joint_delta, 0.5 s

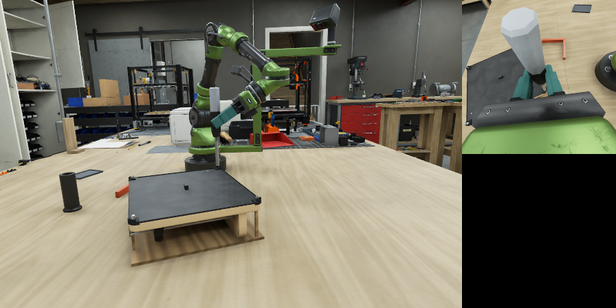R joints -40 18 2 108 -81 117 -79, 308 79 223, 7 -83 -56, -100 -9 0, 28. Camera 1141 149 301, -98 -4 -20, -3 100 -3

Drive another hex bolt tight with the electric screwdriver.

R501501500501502498501472
